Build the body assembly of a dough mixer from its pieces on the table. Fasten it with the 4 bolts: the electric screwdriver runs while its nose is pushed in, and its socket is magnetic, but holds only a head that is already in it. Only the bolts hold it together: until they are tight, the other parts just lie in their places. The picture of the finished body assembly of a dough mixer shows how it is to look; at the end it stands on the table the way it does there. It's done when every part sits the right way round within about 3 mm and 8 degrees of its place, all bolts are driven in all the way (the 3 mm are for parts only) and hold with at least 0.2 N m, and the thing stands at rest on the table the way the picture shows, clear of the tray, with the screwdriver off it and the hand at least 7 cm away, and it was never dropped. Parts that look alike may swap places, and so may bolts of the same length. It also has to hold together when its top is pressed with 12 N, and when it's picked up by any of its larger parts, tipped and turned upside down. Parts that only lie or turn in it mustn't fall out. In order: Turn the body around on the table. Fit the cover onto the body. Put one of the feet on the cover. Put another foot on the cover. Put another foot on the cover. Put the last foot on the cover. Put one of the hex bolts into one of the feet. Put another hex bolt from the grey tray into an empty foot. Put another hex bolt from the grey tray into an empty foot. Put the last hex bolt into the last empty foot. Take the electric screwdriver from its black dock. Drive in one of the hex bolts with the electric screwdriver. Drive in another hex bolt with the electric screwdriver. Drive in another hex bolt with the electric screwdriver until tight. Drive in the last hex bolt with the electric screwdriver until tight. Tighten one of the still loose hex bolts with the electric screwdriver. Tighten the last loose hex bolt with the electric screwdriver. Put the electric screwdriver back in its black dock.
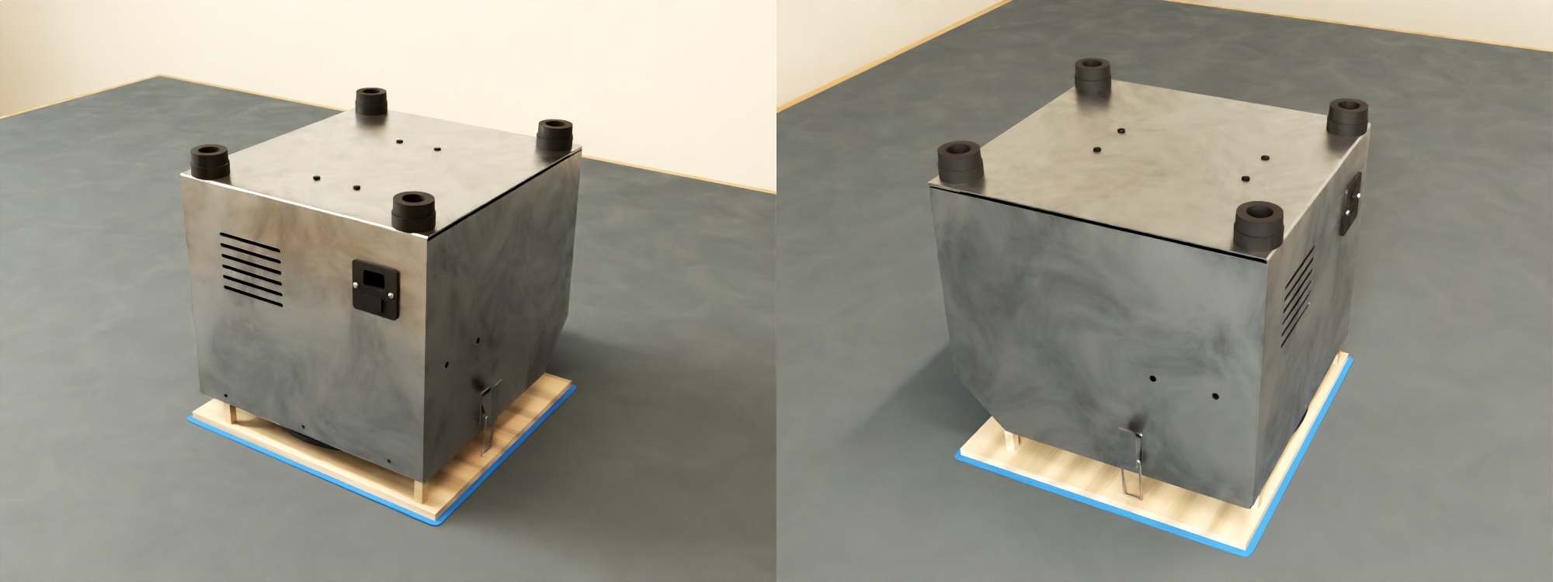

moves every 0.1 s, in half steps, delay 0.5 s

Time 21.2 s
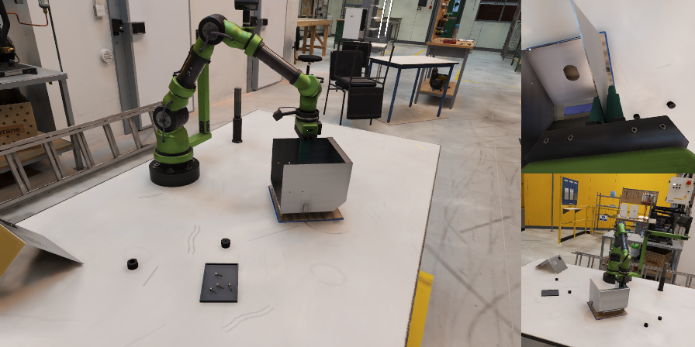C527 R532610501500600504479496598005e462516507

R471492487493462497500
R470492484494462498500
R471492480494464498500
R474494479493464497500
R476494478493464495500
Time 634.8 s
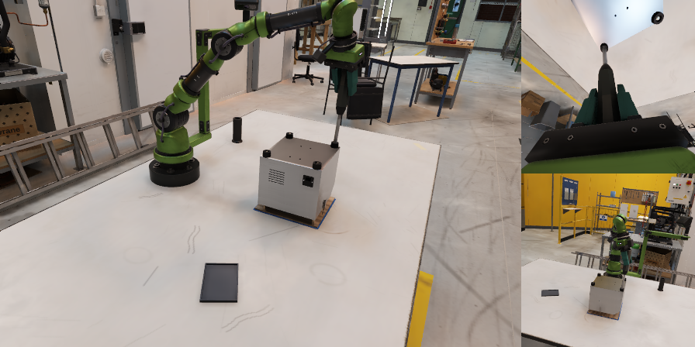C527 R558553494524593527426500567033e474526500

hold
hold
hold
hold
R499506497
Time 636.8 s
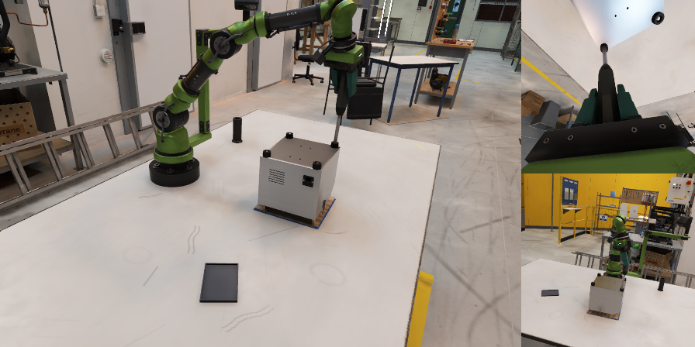C527 R558554494524593527426500567033e473525500

R501508498
hold
hold
hold
hold
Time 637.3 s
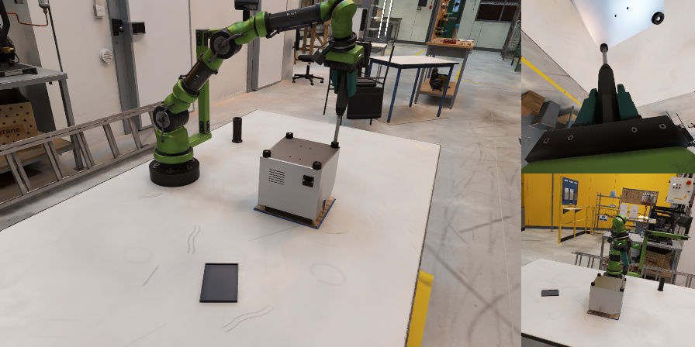C527 R558554494524593527426500567033e473525500

hold
hold
hold
hold
R500502500
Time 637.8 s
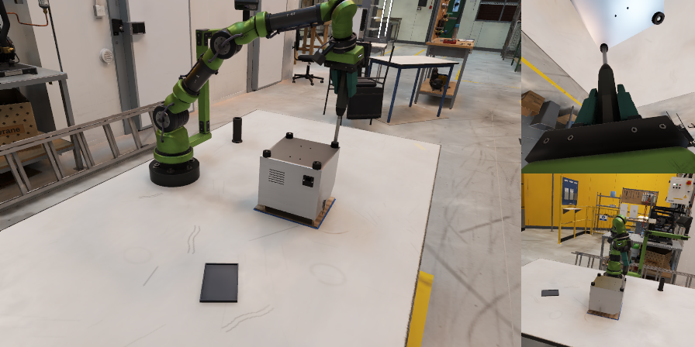C527 R558554494524593527426500567033e474525500

R500500500
R501500498
R501500498
hold
hold
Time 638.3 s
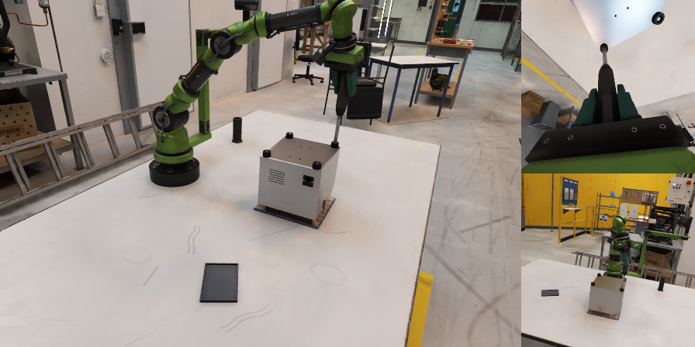C527 R558554494524593527426500567033e474525500

hold
hold
hold
hold
hold
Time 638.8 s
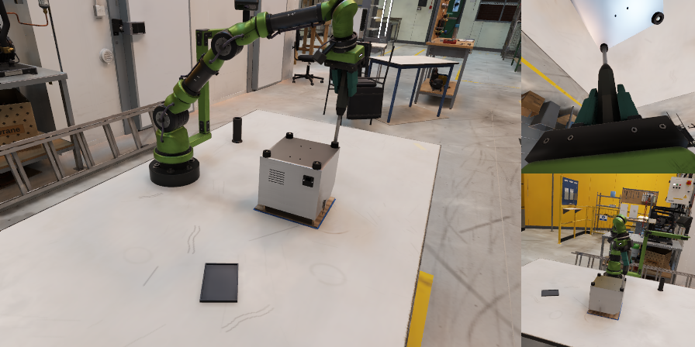C527 R558554494524593527426500567033e474526500

hold
hold
hold
hold
hold
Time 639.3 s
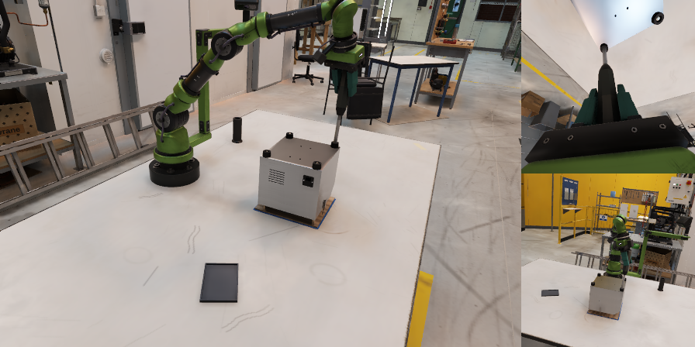C527 R558554494524593527426500567033e474526500

hold
hold
hold
hold
hold
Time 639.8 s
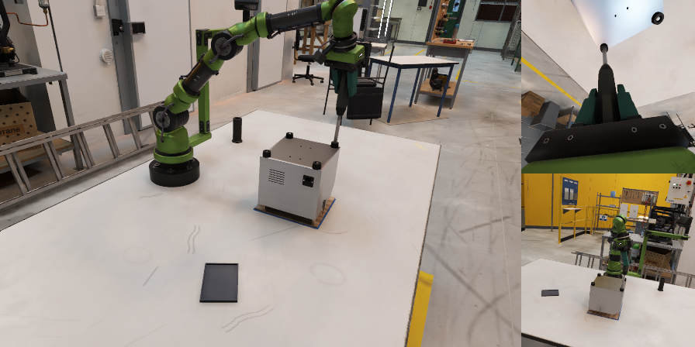C527 R558554494524593527426500567033e474526500

hold
hold
hold
hold
hold
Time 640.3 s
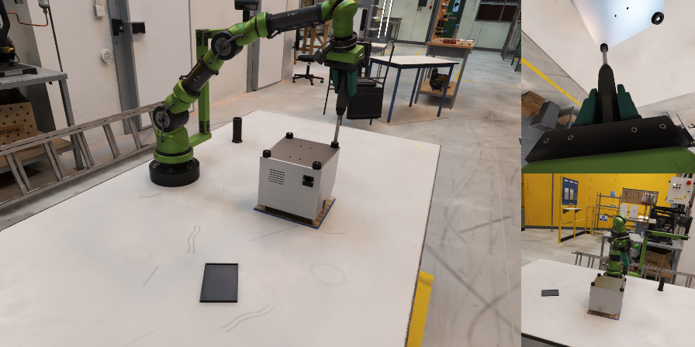C527 R558554494524593527426500567033e474526500

hold
hold
hold
hold
hold
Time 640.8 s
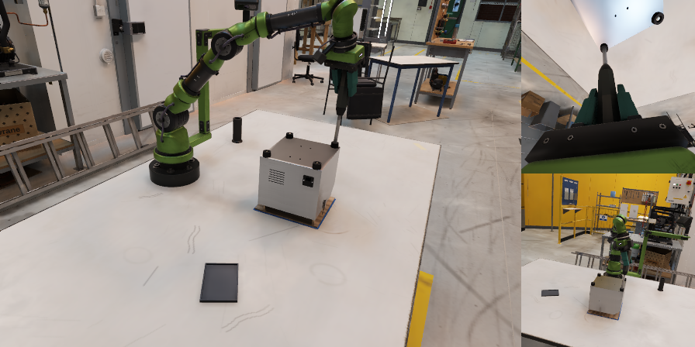C527 R558554494524593527426500567033e474526500

hold
hold
hold
hold
hold
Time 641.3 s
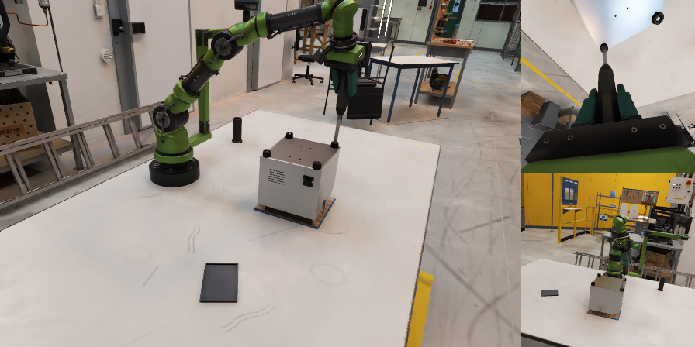C527 R558554494524593527426500567033e474526500

hold
hold
hold
hold
hold
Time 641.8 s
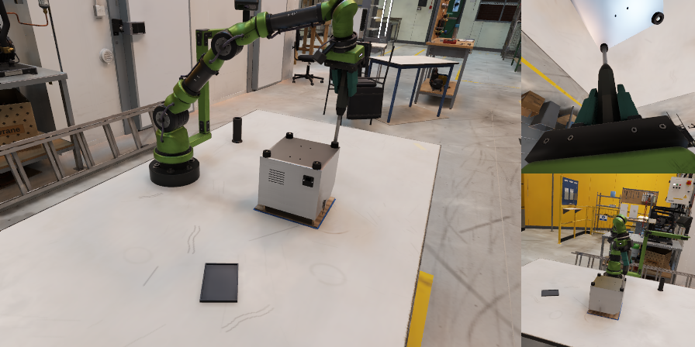C527 R558554494524593527426500567033e474526500

hold
hold
hold
hold
hold
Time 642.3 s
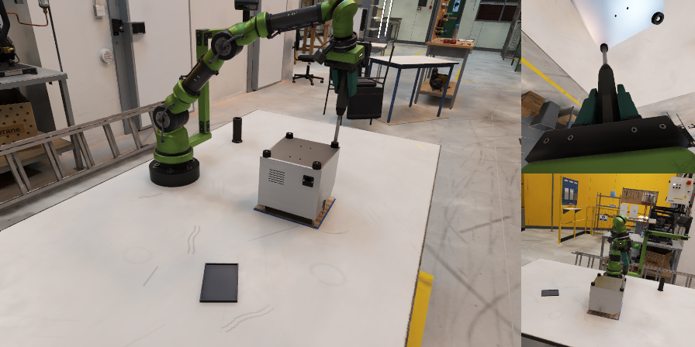C527 R558554494524593527426500567033e474526500

hold
hold
hold
hold
hold
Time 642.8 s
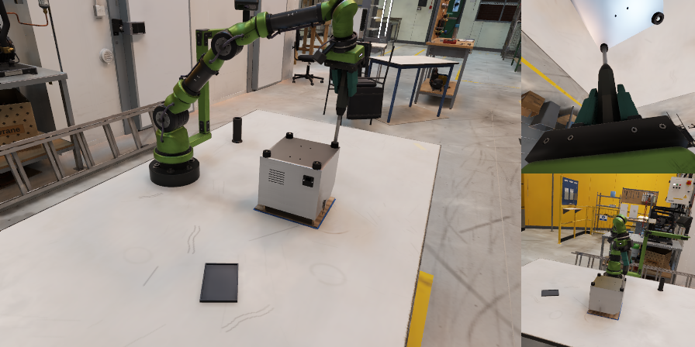C527 R558554494524593527426500567033e474526500

hold
hold
hold
hold
R498498499
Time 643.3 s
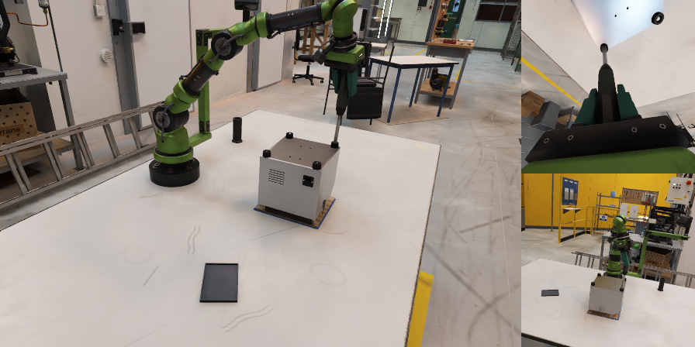C527 R558554494524593527426500567033e474526500

R498492499
R498482499
R495468502
R488462508500498500500
R466466515
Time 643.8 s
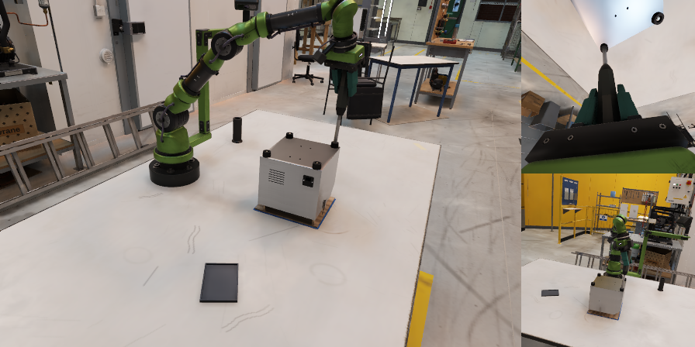C527 R558554494524593527426500567033e474526500

R444478523503496499500
R422492530503494499500
R412504535503494499500
R408504538500494500500
R411500536500494500500
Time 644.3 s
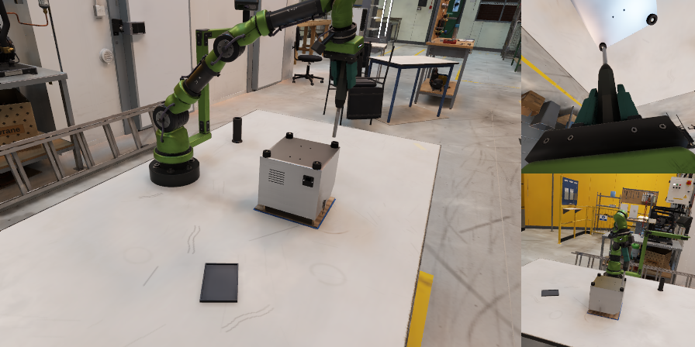C527 R556547495523594526425500566033e476527500

R425494538502494501500
R444490534502494501500
R470492523
R487498512
hold
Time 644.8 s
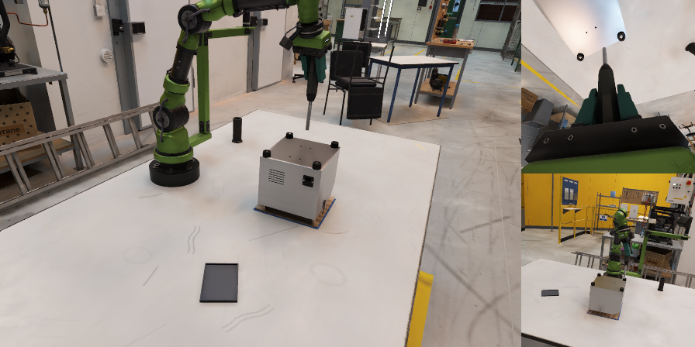C527 R535547504524593528422500563033e451511509

hold
hold
hold
hold
hold
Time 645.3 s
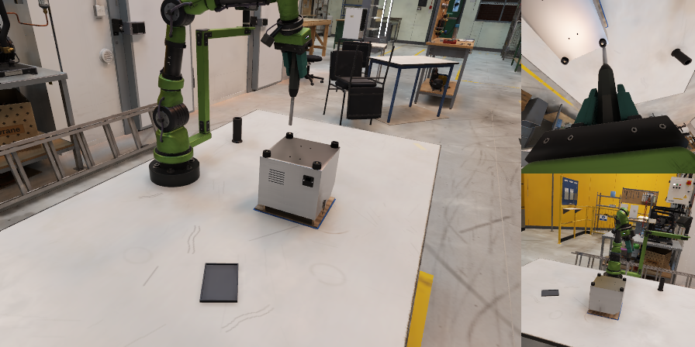C527 R524546510523593530420500560033e438508514

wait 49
R501506498
R503514499497500501500
R503520497
R503524497497498503500
R503520497
R502512501
R500506500
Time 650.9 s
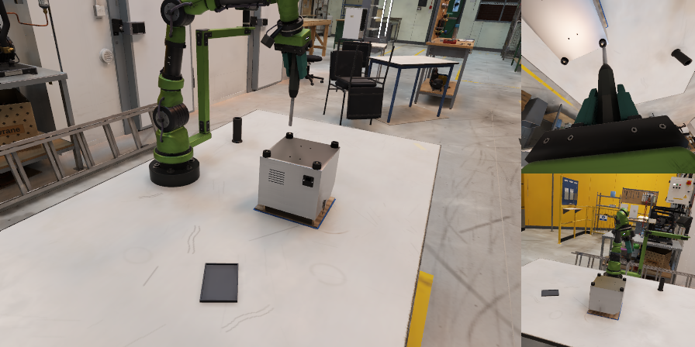C527 R525547510523593530420500560033e438508514

R500504500
R500502500
R500502500
R500504500
hold
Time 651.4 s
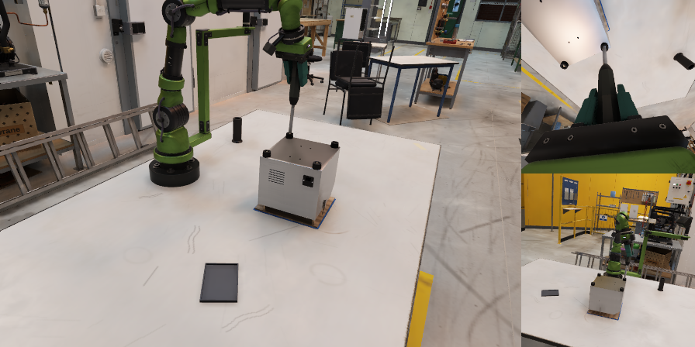C527 R525552509521594528420500560033e439508514

R498506499
hold
hold
hold
hold
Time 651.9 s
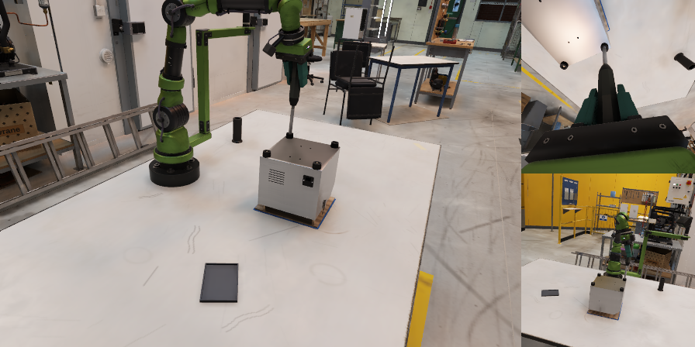C527 R525552509521594528420500560033e439508514

hold
hold
hold
hold
hold
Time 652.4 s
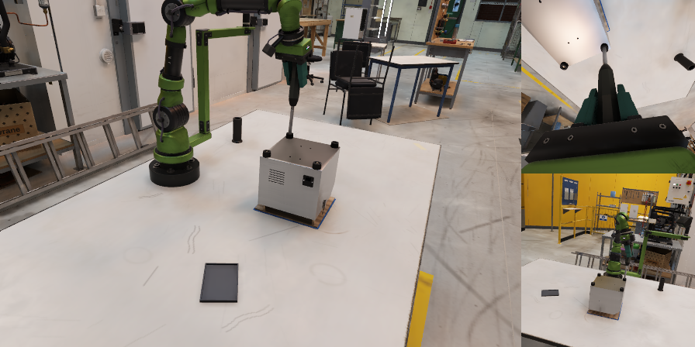C527 R525553509521594528420500560033e439508514

hold
R499504502
hold
hold
R499504502
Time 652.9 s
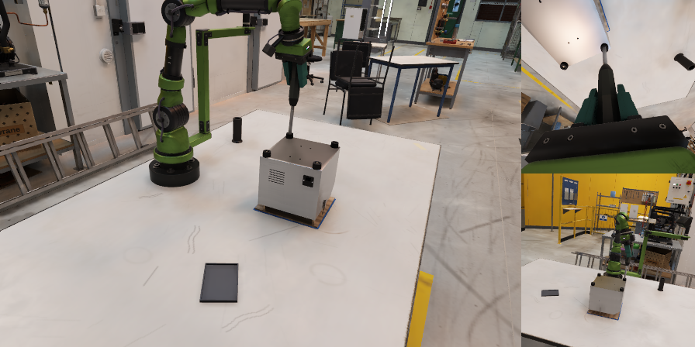C527 R525553509521594528420500560033e439508514

hold
hold
hold
hold
hold
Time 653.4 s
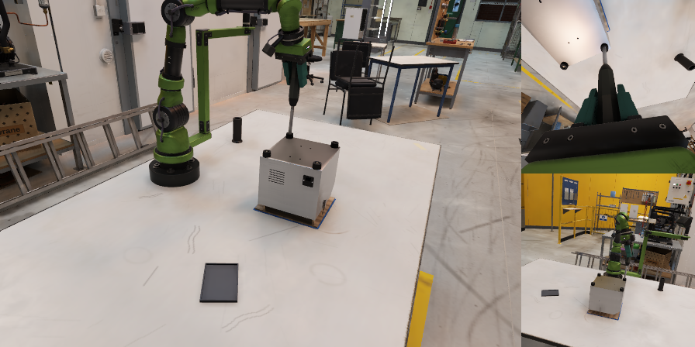C527 R525553509521594528420500560033e438508514

hold
R499504502
hold
R499504504
hold
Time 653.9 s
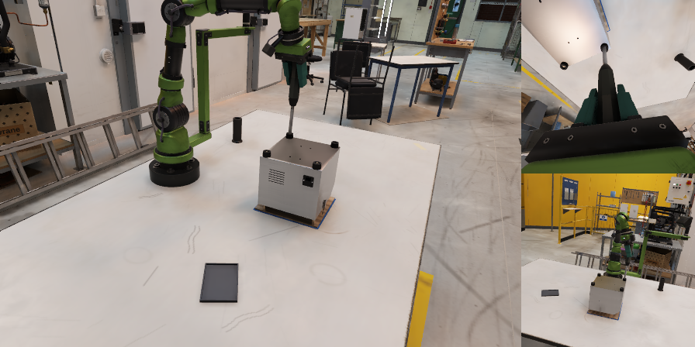C527 R525553510521594528420501560033e438508515

hold
hold
hold
hold
hold
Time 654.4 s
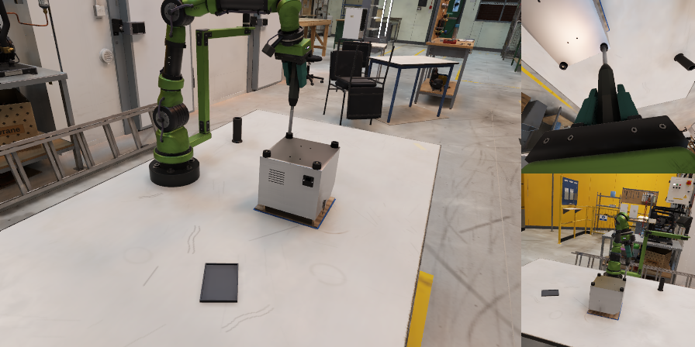C527 R525553510521594528420500560033e438508515

hold
hold
hold
hold
hold
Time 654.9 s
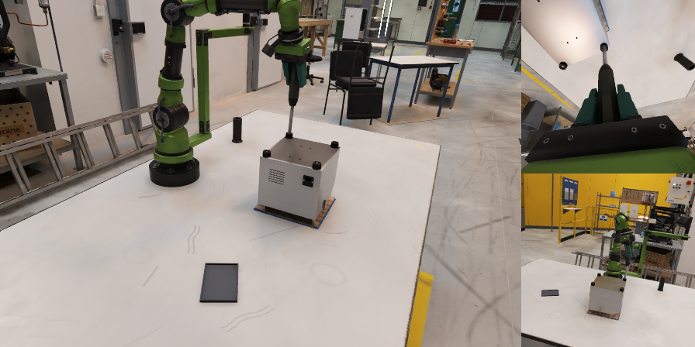C527 R525553510521594528420500560033e438508515

hold
hold
hold
hold
hold
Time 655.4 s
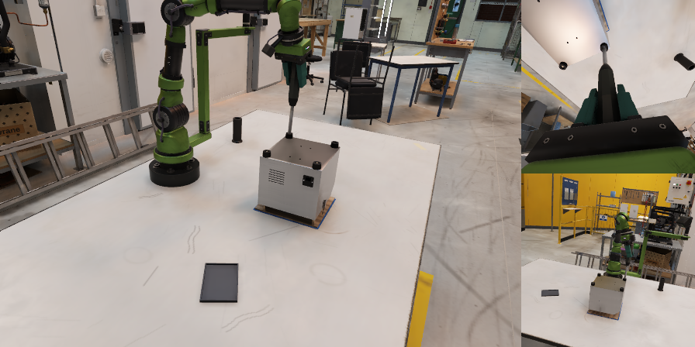C527 R525553510521594528420500560033e438508515

hold
hold
hold
hold
hold
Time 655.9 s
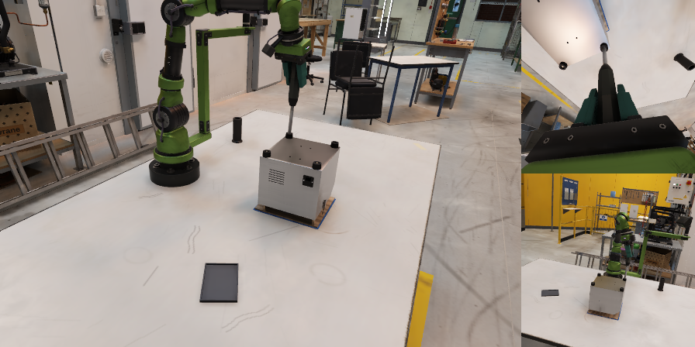C527 R525553510521594528420500560033e438508515

hold
hold
hold
hold
hold
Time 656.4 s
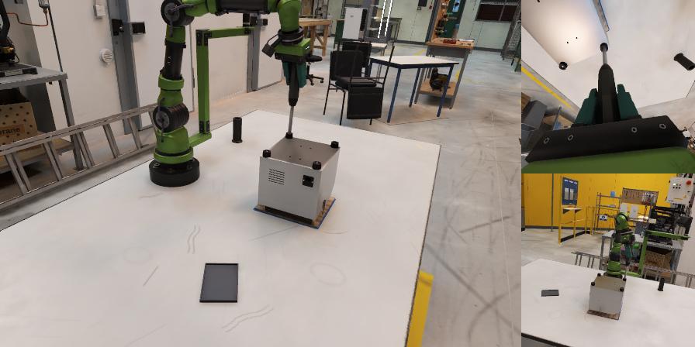C527 R525553510521594528420500560033e438508515

hold
hold
hold
hold
hold
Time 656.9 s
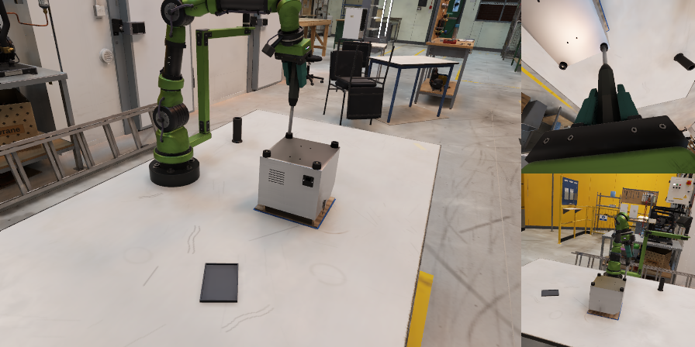C527 R525553510521594528420500560033e438508515

hold
hold
hold
hold
hold
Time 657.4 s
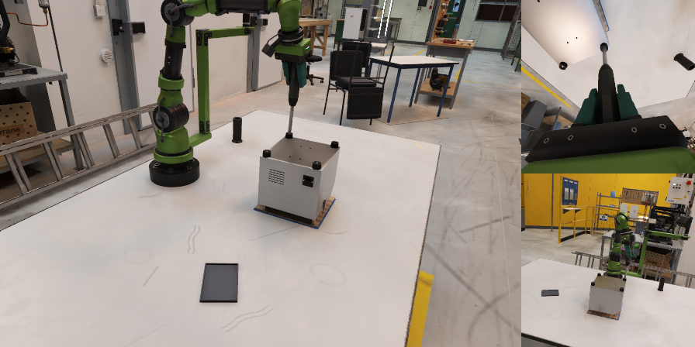C527 R525553510521594528420500560033e438508515

hold
hold
hold
hold
hold
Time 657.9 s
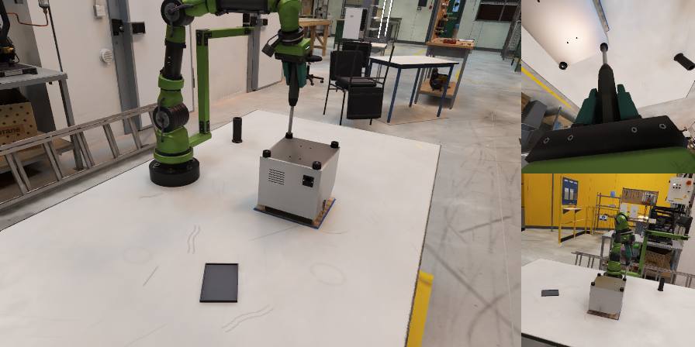C527 R525553510521594528420500560033e438508515

hold
hold
hold
hold
hold
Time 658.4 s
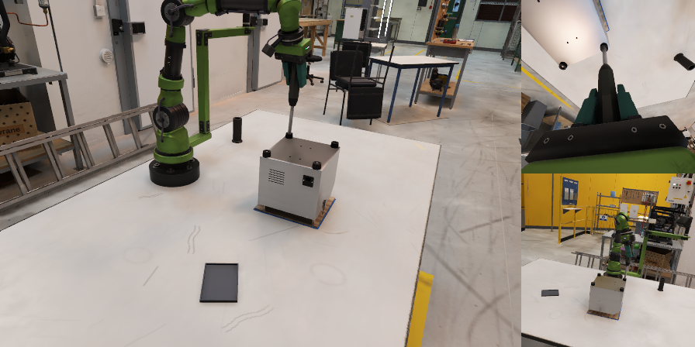C527 R525553510521594528420500560033e438508515

hold
R500504500
hold
R500506500
hold
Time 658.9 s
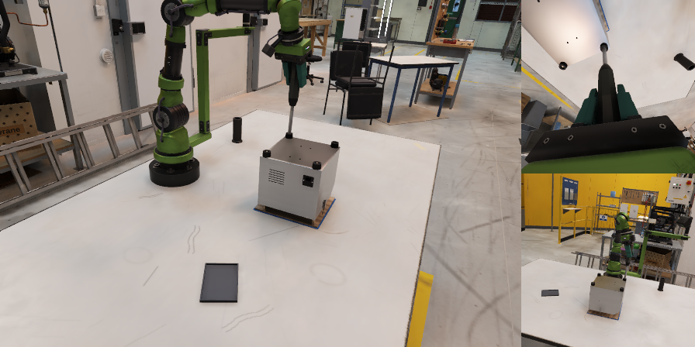C527 R525553510521594528420500560033e438508515

R501506498
R501506498
R499508497
hold
hold
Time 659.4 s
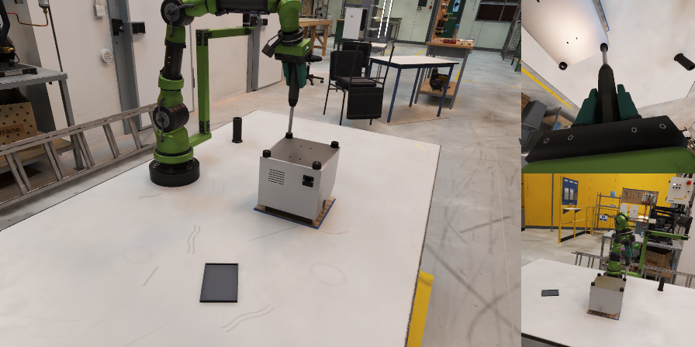C527 R525553510521594528420500560033e438508515

hold
hold
hold
hold
hold
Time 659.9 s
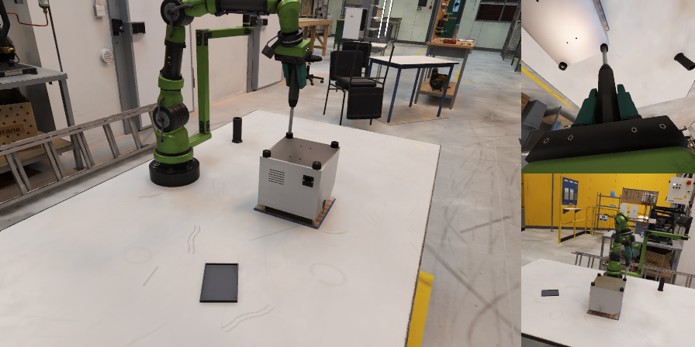C527 R525553510521593529420500560033e438508515

hold
hold
hold
R499506497
hold
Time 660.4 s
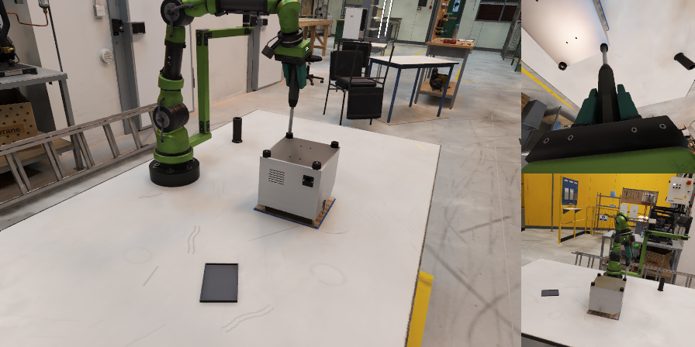C527 R525554510521593529420500560033e438508515

hold
hold
hold
hold
R501506498
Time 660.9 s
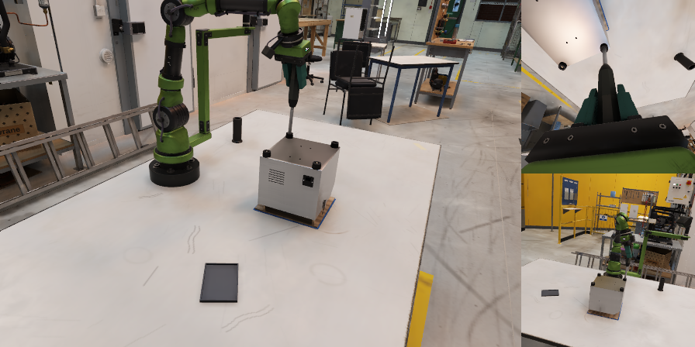C527 R525554510521593529420500560033e438508515

hold
hold
R498502499
R500500500
R500498500
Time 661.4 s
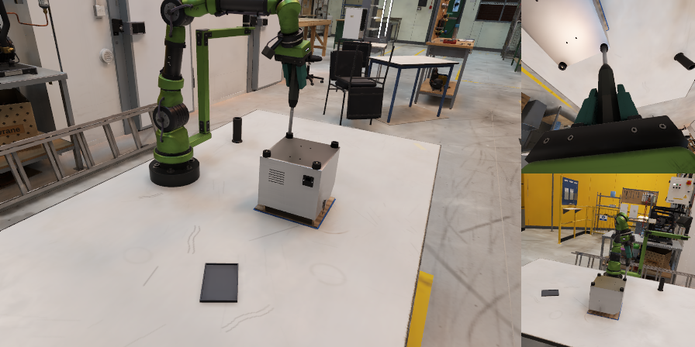C527 R525554510521593529420500560033e438508515

hold
R500498500
hold
hold
hold
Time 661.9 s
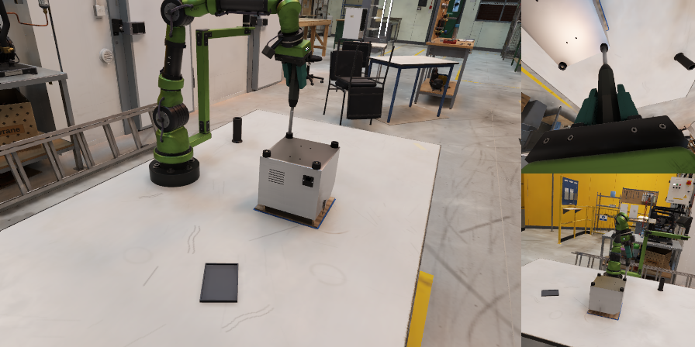C527 R525553510521593529420500560033e438508515

hold
hold
hold
hold
hold
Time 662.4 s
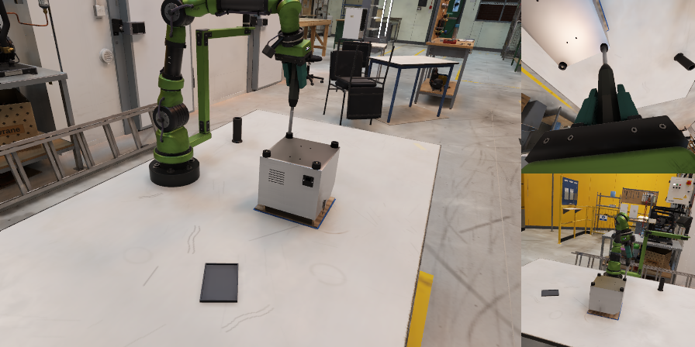C527 R525553510521594528420500560033e438508515

hold
hold
hold
hold
hold
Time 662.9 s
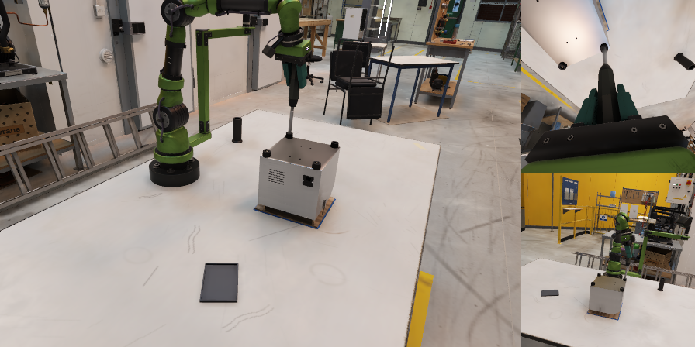C527 R525553510521594528420500560033e438508515

hold
hold
hold
hold
hold
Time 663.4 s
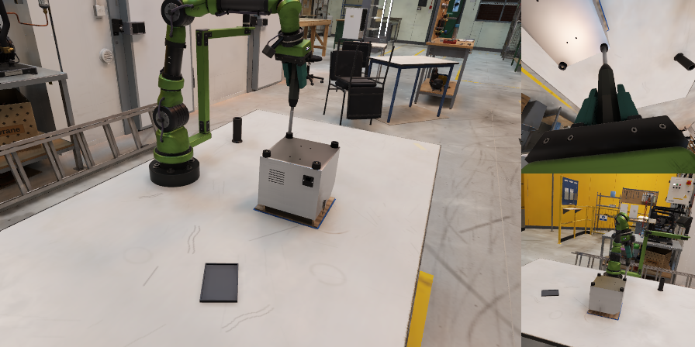C527 R525553510521594528420500560033e438508515

hold
hold
hold
hold
hold
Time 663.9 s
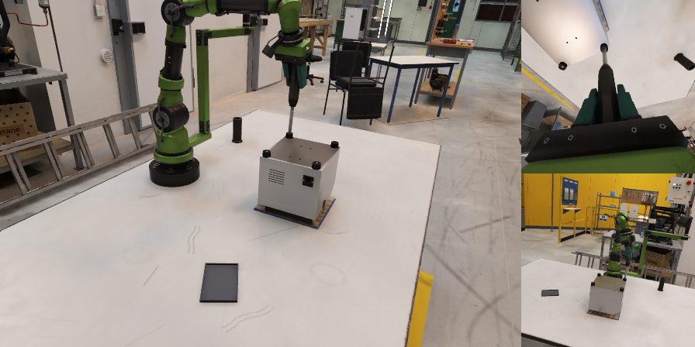C527 R525553510521594528420500560033e438508515

hold
hold
hold
hold
hold
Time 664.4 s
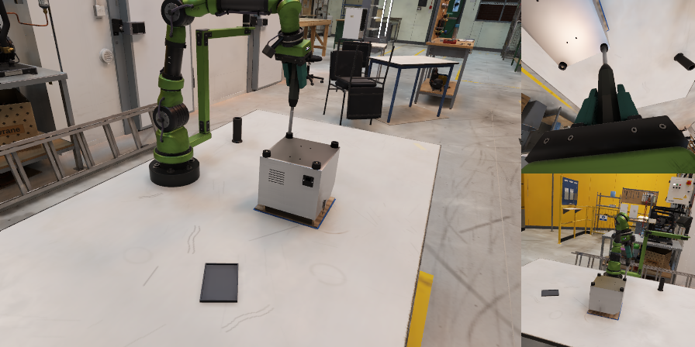C527 R525553510521594528420500560033e438508515

hold
hold
hold
hold
hold
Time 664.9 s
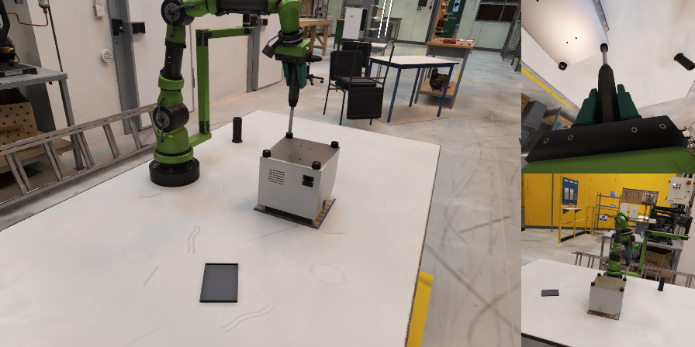C527 R525553510521594528420500560033e438508515

hold
hold
hold
hold
hold
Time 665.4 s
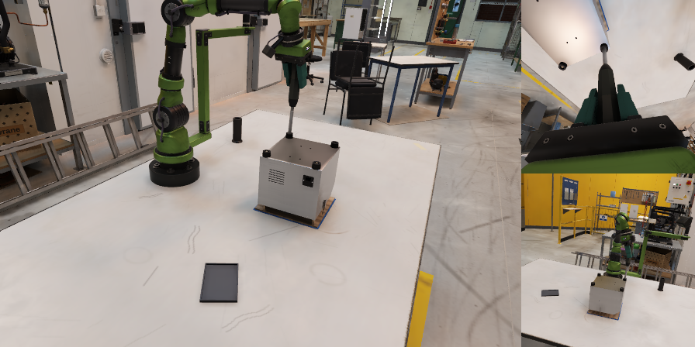C527 R525553510521594528420500560033e438508515

hold
hold
hold
hold
hold
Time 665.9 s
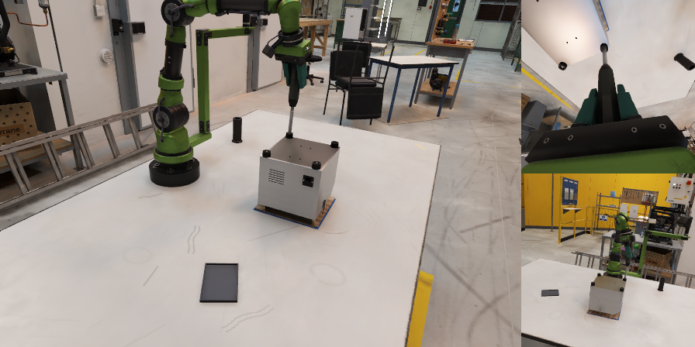C527 R525553510521594528420500560033e438508515

hold
hold
hold
hold
hold
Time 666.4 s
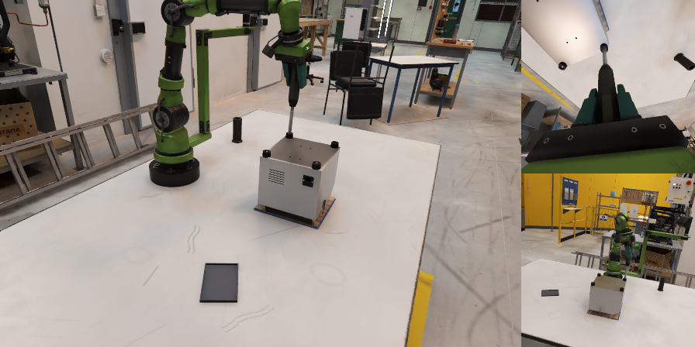C527 R525553510521594528420500560033e438508515

hold
hold
R501496498
R500490500
R499478497500502500500
